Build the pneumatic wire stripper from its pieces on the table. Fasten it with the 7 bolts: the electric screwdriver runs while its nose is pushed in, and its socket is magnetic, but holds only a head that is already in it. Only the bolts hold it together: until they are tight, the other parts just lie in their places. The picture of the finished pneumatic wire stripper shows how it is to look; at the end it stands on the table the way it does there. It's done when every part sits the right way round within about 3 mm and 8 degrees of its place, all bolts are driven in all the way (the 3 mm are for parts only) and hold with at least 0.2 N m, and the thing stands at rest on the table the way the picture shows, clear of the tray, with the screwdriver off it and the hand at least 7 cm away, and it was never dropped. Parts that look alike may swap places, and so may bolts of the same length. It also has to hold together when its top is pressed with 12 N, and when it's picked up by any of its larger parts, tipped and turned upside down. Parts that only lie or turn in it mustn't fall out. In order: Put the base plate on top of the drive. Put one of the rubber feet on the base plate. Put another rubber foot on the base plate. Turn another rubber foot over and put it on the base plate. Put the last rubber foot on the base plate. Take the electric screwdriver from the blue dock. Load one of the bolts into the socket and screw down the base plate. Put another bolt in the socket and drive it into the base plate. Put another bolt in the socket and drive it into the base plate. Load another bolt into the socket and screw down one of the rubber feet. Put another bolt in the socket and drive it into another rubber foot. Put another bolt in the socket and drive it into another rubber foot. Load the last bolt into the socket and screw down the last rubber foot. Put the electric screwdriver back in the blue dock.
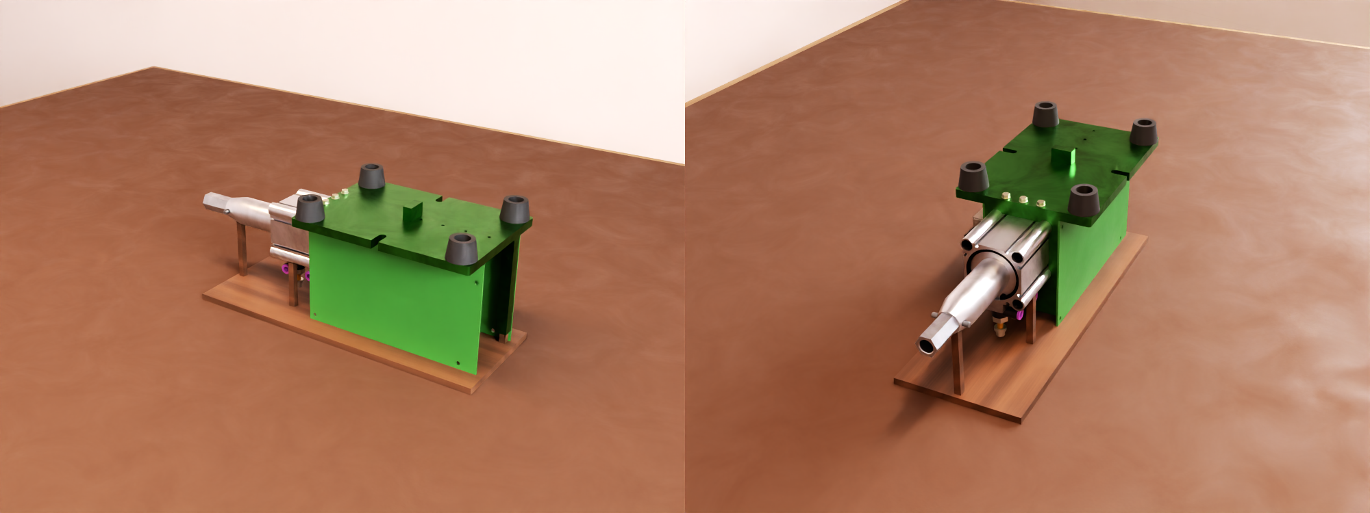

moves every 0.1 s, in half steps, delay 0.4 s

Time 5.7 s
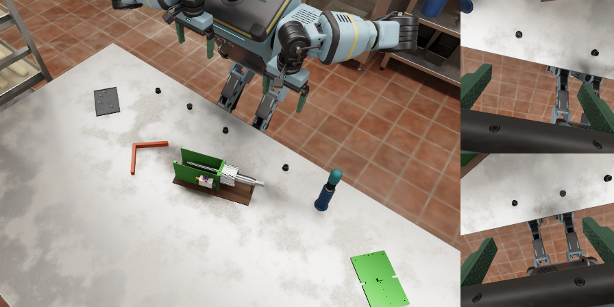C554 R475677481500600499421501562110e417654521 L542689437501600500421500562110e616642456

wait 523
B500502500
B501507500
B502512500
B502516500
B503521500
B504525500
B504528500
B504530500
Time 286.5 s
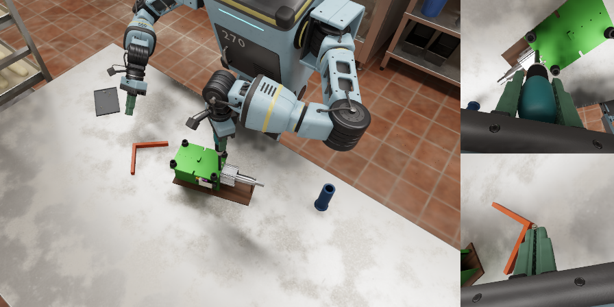C554 R412741466480571433429537560002e419706580 L495703407499600500464500593034e569655385

R534490462487482514500 L500510500
R535490463487480514500
R535488463487480514500
R535486465486482513500
R535486465486482513500
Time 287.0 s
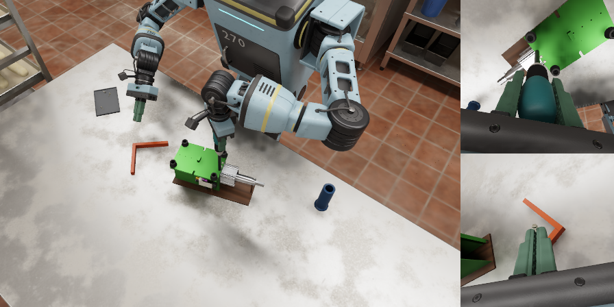C554 R422738456483560421415532542002e422712575 L495704407500600500464500593034e569655385

R536488466487482514500
R536490466487482514500
R537490464487480514500 L502508501
R535490463487480514500 Le504496500
R537488464486482513500 L500508500
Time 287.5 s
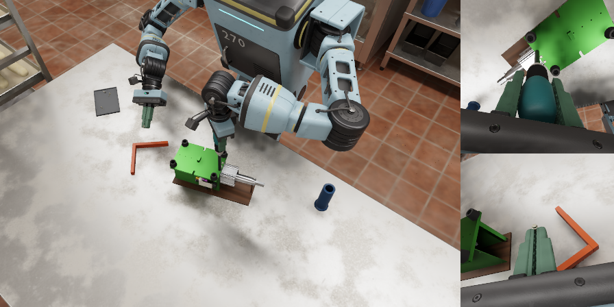C554 R432734446491547412405523522002e424717569 L495704407500600500464500593034e569655385

R537488464486482513500
R539490465487482514500
R541490465487480514500
R535488469487482514500
R525486476491486511500
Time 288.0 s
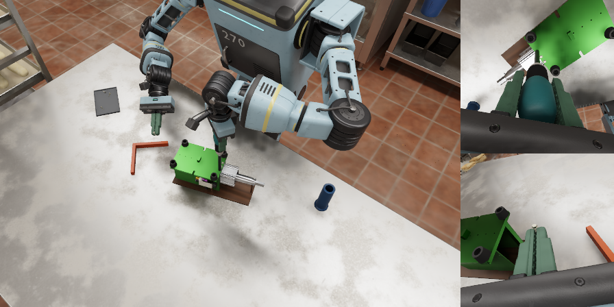C554 R442731436502535406401511503002e425719562 L495704407500600500464500593034e569654385

R516488487495492507500
L500508500
hold
L500510500
hold
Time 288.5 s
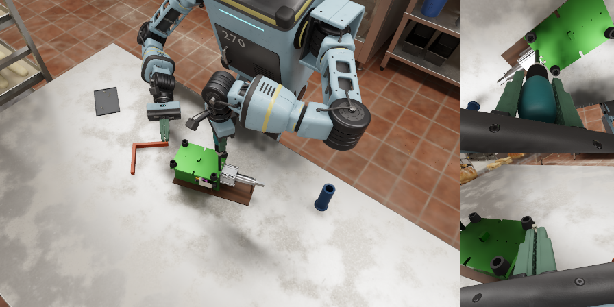C554 R451728429511527404401500488002e423720555 L495704407500600500464500593034e569654385

hold
hold
hold
hold
hold
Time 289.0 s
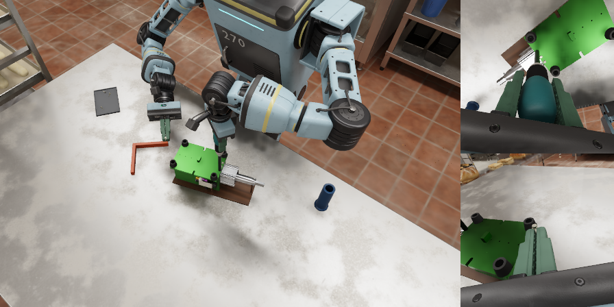C554 R451728429511527404401500488002e423720555 L495704407500600500463500593034e569654385

hold
hold
hold
hold
hold
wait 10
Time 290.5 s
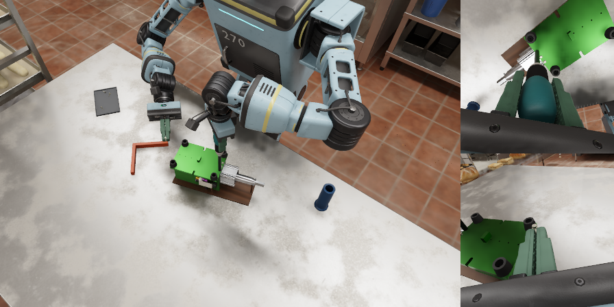C554 R451728429511527404401500488002e423720555 L495704407500600500464500593034e569654385

hold
hold
hold
hold
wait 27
L500504500
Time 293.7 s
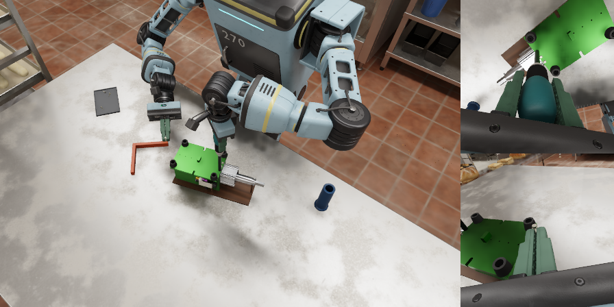C554 R451728429511527404401500488002e423720555 L495704407500600500464500593034e569654385

L501492498
L497474501
L483450508500502500500
L463432521
L437444536500504500500
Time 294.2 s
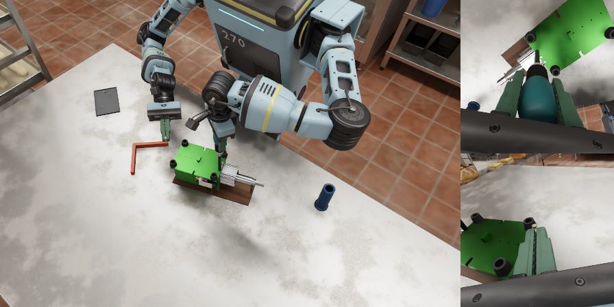C554 R451728429511527404401500488002e423720555 L495703407500600500464500593034e569654385

L418460545500506500500
L413468545500506500500e406472527
L417468543499506502500
L420470540499506502500
L431480534499506502500
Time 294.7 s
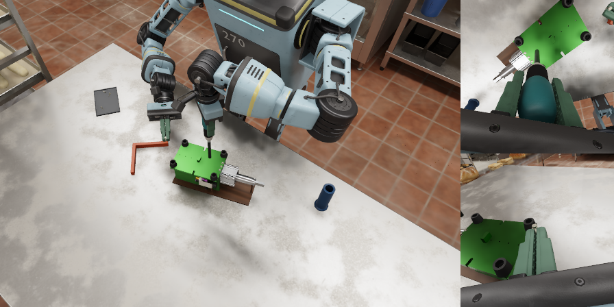C554 R451728429511527404401500488002e423720555 L482690414500600500467500594034e554647388

L458502521
L483516508
L497514501500500500500
R501500498
hold
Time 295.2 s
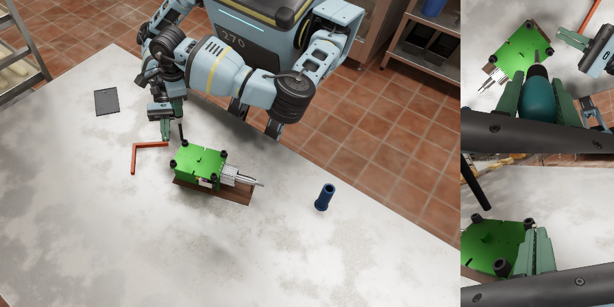C554 R450728429511527404401500488002e423720555 L463684424499600500472500596034e535643396

hold
hold
hold
hold
hold
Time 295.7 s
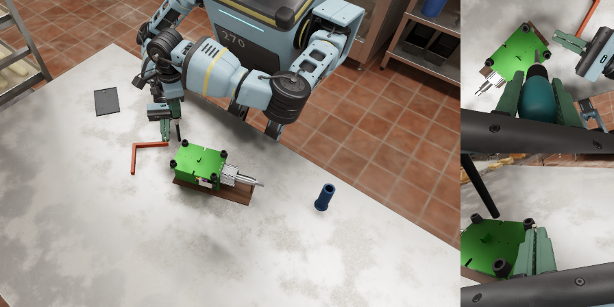C554 R451728428511527404401500488002e423720555 L463686424499600500472500596034e534644396

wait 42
L498498499500498500500
L490498502500484500500
L480498507500472500500
L472498510500466500500
L467500510500464500500e474490519
L467500510500466500500
L467500510500466500500
L472506510500470500500
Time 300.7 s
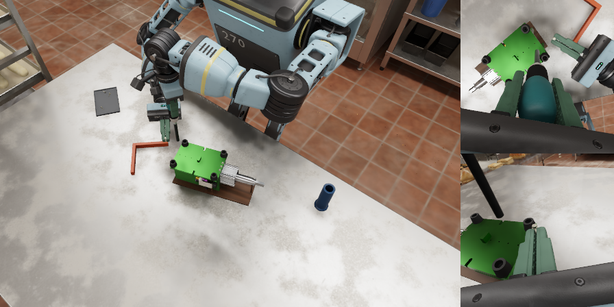C554 R451728428511527404401500488002e423720555 L460686425500600500458500591034e531643399

L481504509499478502500
L491504507499488502500
L497504503
L500502500
L502500501
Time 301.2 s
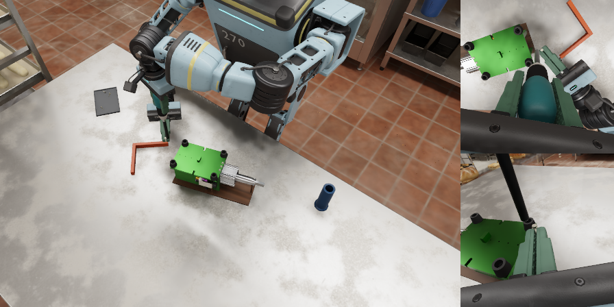C554 R451728428511527404401500488002e423719555 L451687428500600500432500573034e524642404

L499500502
L495500502
L496500498
L502500496
L504500500
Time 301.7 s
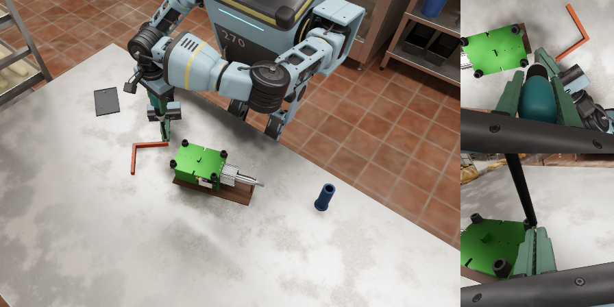C554 R451728428511527404401500488002e423719555 L451688428500600499430500571034e523643404

L505498504
L501500503
L497500501
hold
hold
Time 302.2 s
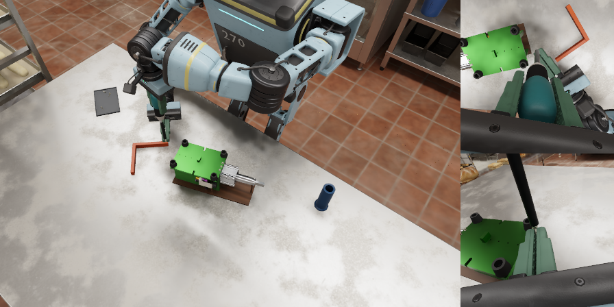C554 R451728428511527404401500488002e423719555 L450689428499600499430500571034e523643404

L500498500
hold
hold
hold
hold
hold
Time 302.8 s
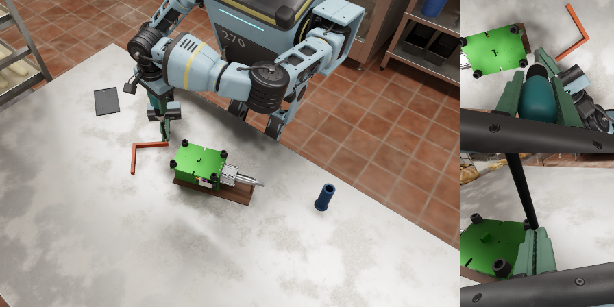C554 R451728428511527404401500488002e423719555 L450689428500600499430500571034e523643404

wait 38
R500500500500500500514
R500500500500500500510
hold
hold
hold
R500500511
R496500524
R489502537502506494500e498494536 L509498504
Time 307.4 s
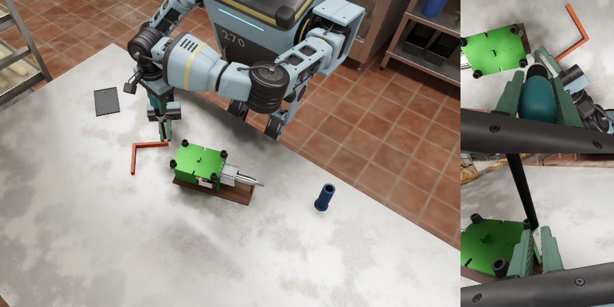C554 R451728428511527404401500488012e423719555 L450689428500600499430500571034e523643404

R483504540506514487506 L520498509
R476506540510522482500 L539498515
R471508538510526481500 L557498520e537494475
R467512536511526479500 L559512521
R461512531511526479500 L547528518503500499500
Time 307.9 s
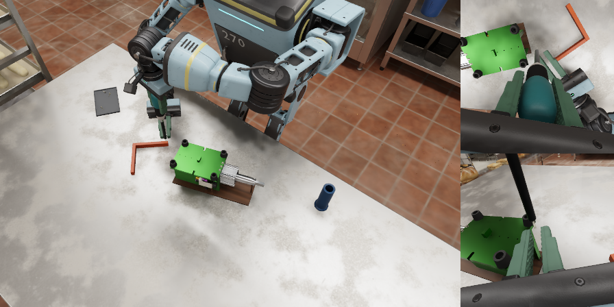C554 R449728434509528404400503491012e424719562 L451689429500600499430500571034e524644403

R457514529511528479500 L524532510
R458518528509528478500 L508526501
R458518528509528478500 L500514500
R460518528511528479500 L500506500
R460516528511526479500
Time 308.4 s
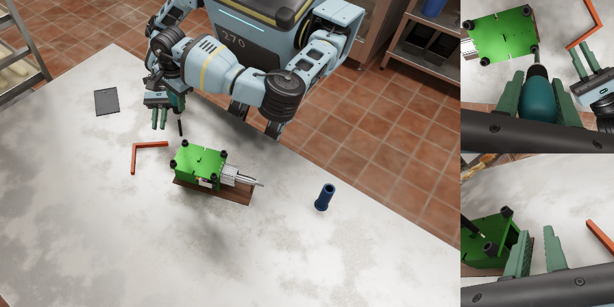C554 R440731444493538408404522517018e431722571 L464693434499600500430500571034e533646397

R458516528511526479500 L501500498
R458518528511528479500e503500503
R460516528511528479500
R460514528511526479500
R461512529511526479500
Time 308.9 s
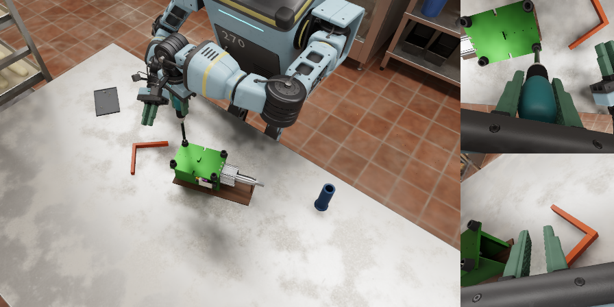C554 R428736452479549416418539543018e436723574 L465696434500600500430500571034e533647397

R461514529511526479500
R461514531511528479500
R460514533511528479500
R462514534512526477500
R462514532512526477500
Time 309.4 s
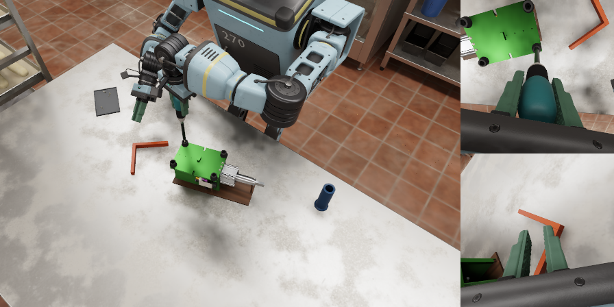C554 R417740461470563428442548566018e436723575 L465696433500600500430500571034e533647397

R463516530511526479500
R463518530511526479500
R462516532511528479500
R462514532513528480500
R463512530513526480500
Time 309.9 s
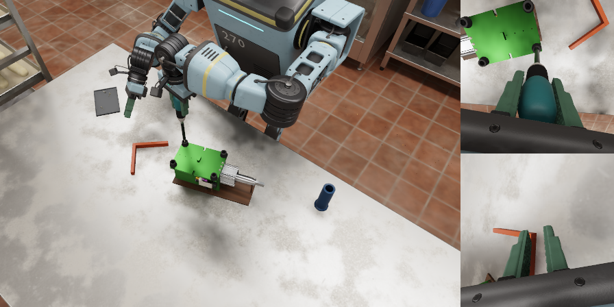C554 R406744470469577444472549582018e435723573 L465696433500600500430500571034e533647397

R463512530511526479500
R464514528511526479500
R466516529511528479500
R468516528511528479500
R468516530511526479500
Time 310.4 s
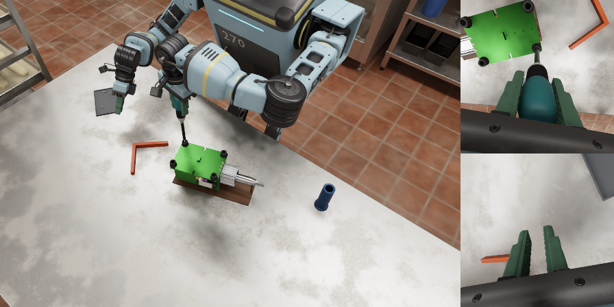C554 R396748478474588460504542591018e433723569 L465696433500600500430500571034e533647397

R462512532511526479500
R464512533511526479500e480488485
R468512530511526479500
R468514530511526479500
R468516530511528479500
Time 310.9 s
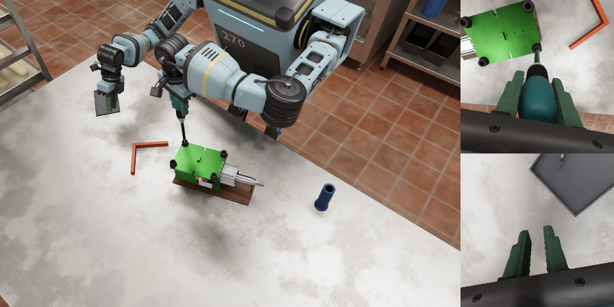C554 R386753486485596475536529589018e429723564 L465696433500600500430500571034e533647397

R469520526511528479500
R476528520511524479500
R486532512508516486500
R495530507
R499518502 L502498501
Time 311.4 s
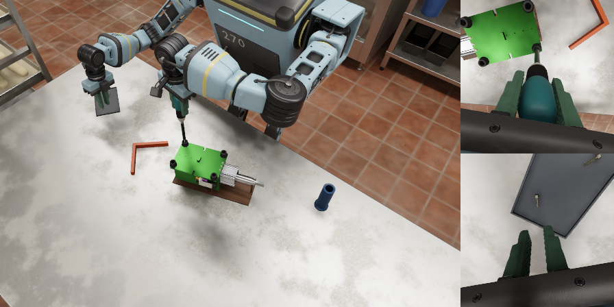C554 R377757495501599487562509578018e424720559 L465696433500600500430500571034e533647397

hold
hold
R500500500
hold
hold
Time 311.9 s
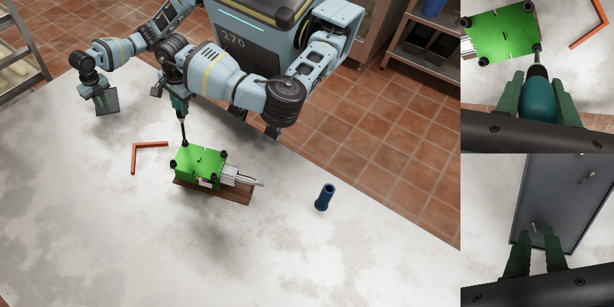C554 R375763497509599491570500572018e424720556 L465696434500600500430500571034e533647397

hold
hold
hold
hold
hold
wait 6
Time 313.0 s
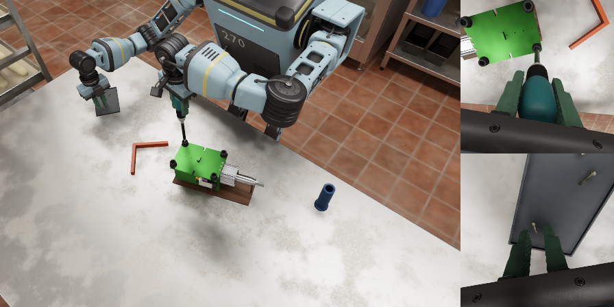C554 R375763497509599491569500572018e424720556 L465696433500600500430500571034e533647397

hold
hold
hold
hold
hold
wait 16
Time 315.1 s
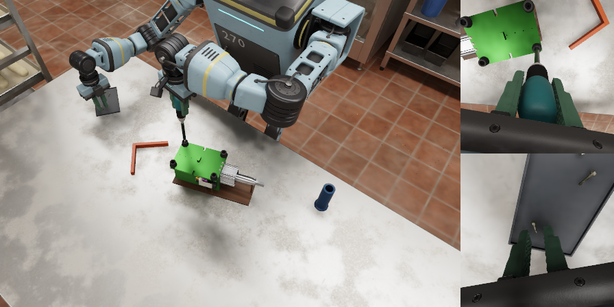C554 R375763497509599491569500572018e424720556 L465696433500600500430500571034e533647397

hold
hold
hold
hold
hold
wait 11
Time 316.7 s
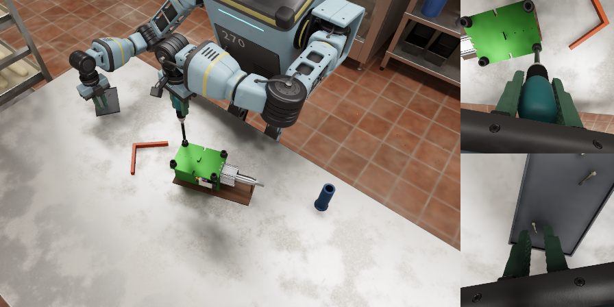C554 R375763497509599491569500572018e424720556 L465696433500600500430500571034e533647397

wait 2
R500502500500502500494
R498504499500504500500 L501502498
R498506499500504500500 L499504497
R499506497500504500500 L499504497
R499508497 L500502500
R498508499 L500504500
R500506500 L500506500
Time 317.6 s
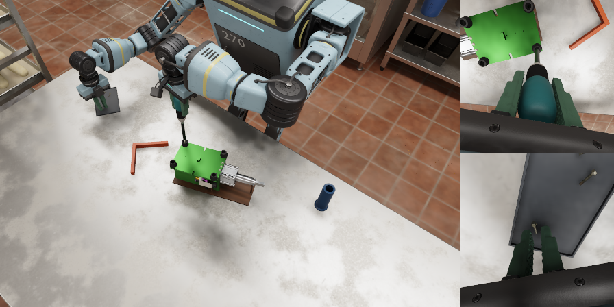C554 R374764497508599491571500571012e424720556 L465697433500600500430500571034e533647396

hold
hold
R500504500500500500489
hold
hold
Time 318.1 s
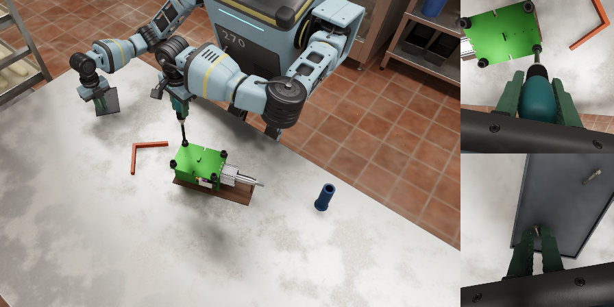C554 R374765497508599491572501570012e424720555 L465698433499600500430500571034e533648396

hold
hold
hold
hold
hold
hold
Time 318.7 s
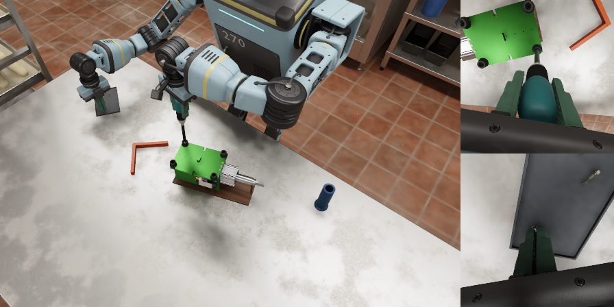C554 R374765497508599491572500570002e424720555 L465698433500600500430500571034e533648396

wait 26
L500502500
L500506500
hold
L500502500
L499504502
L499506502
L500504500
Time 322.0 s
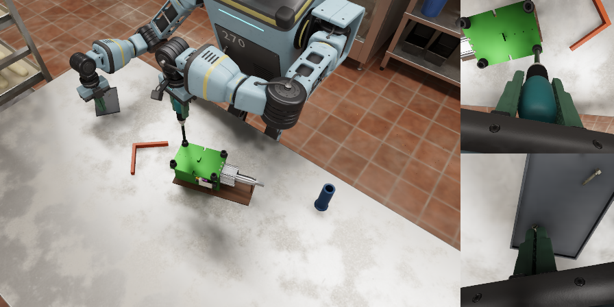C554 R374765497508599491572501570002e424720555 L465699433500600500430500571034e533649396

hold
hold
hold
hold
hold
hold
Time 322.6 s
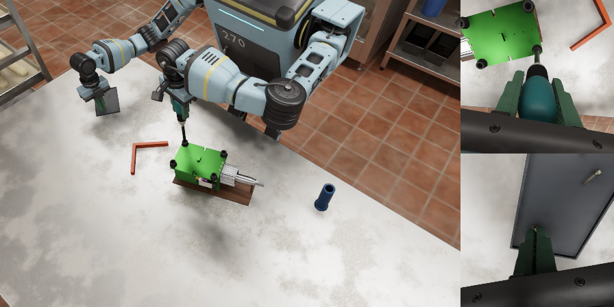C554 R374765497508599491572501570002e424720555 L465700433499600500430500571034e533649396

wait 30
R503494499 L500508500
R504480500 L502514501
R504466495498492506500 L502514501
R506460492493482512500 L502512501
R510464487490478518500 L500512500
R514470482490478519500
R520476474492476518500
R526480470492476518500
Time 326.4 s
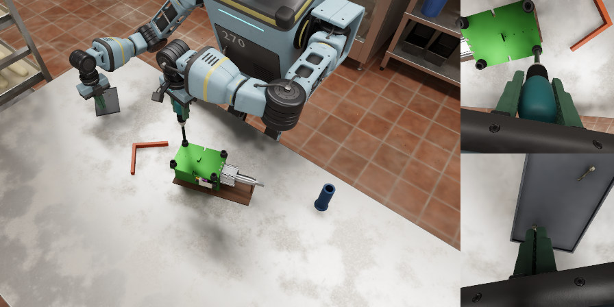C554 R375760496505599490568504573002e424720557 L465701433499600500430500571034e533650396

R529484469490476519500
R532488472490476519500
R530488471490478518500
R530490471490478518500 L501510498
R530490470490476518500
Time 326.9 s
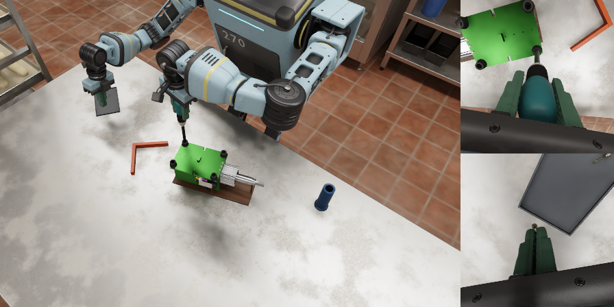C554 R381752490490598480548522585002e427721562 L465701433499600500430500571034e533650396

R531490468490476519500e506500516
R529490467490476519500
R529490469490476519500 L500510500
R530488470490476519500
R530488470492478518500
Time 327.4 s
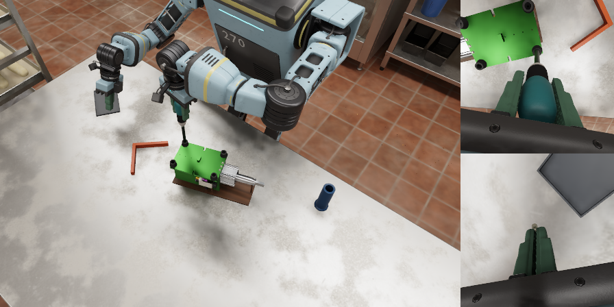C554 R389749481479592468523537590002e430722566 L465701433499600500430499571034e533650396

R529488469492478518500 L500510500
R529490469490476519500
R530490470490476519500
R532490470490476518500
R533488468490476518500
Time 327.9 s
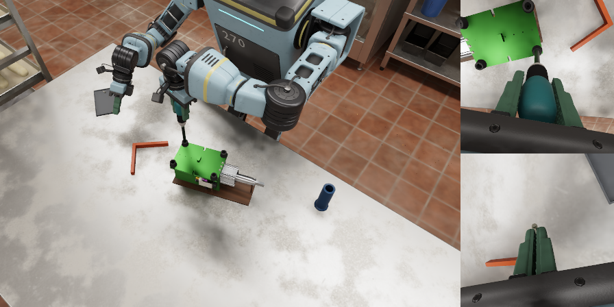C554 R397746473470584455495546589002e433723569 L465701433499600500430500571034e533650396

R531488468490476519500
R531490468490476519500
R533490468491478520500 L501510498
R535490469492478518500
R536490467490476518500 L501508498
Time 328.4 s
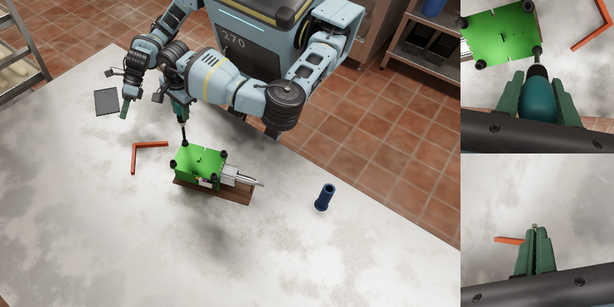C554 R406743464468573440466550580002e435724570 L465701433500600500430500571034e533650396

R534490467490476519500
R534488467490476519500
R537486470490476518500e491496496 L501510498
R539486471490476519500 L500510500
R537490470490476519500
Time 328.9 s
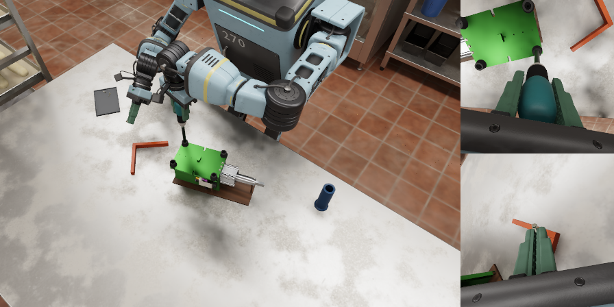C554 R416740455470562427440547565002e436725570 L465701433499600500430499571034e533650396

R535492469490476518500
R534492471492476518500
R535490469491476520500
R537490470490476519500
R539490471490478518500
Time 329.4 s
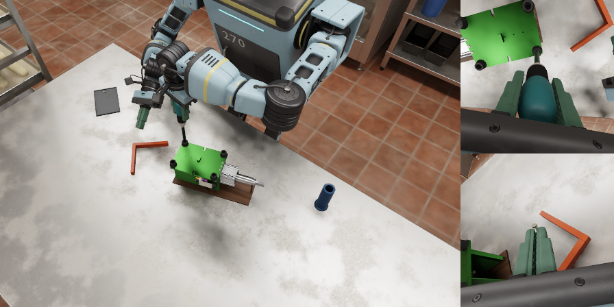C554 R426736447478549416419539544002e434724568 L465702433499600500430500571034e533650396

R536490472490478518500
R535490474490476519500
R536490476491476520500
R536490476492476518500 L499510497
R537490475492476518500
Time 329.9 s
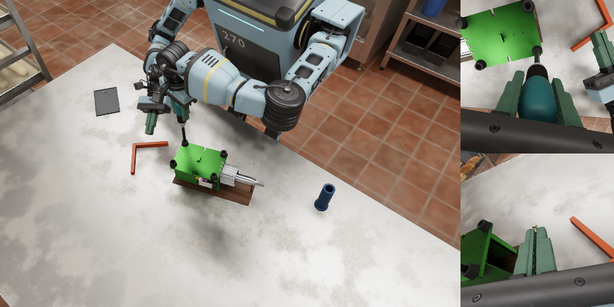C554 R436733438489539408406525522002e431724563 L465702433500600500430500571034e533650396

R538490473490476518500
R532488477491480516500 L500510500
R522486485494484513500
R512490492497490507500
R503496497
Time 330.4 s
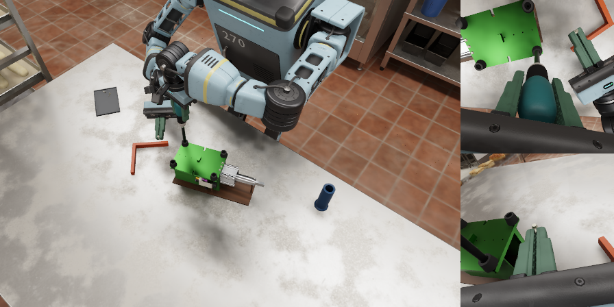C554 R446730431504530405400508498002e426721557 L465702433500600500430500571034e533651396

hold
hold
hold
hold
hold
